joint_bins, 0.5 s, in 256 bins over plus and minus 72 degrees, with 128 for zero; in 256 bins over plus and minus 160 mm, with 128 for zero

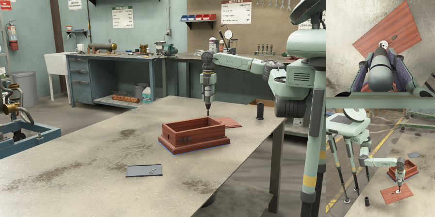R joints 69 102 -82 77 -80 100 90, 738 -287 916, 0 0 -100, -99 -17 0, 35. Torso joints 595. Base. Camera -55 1309 1359, 55 -79 -27, -82 -57 -3

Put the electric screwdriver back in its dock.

128 129 129 127 129 130 122 54 128 128 128 128
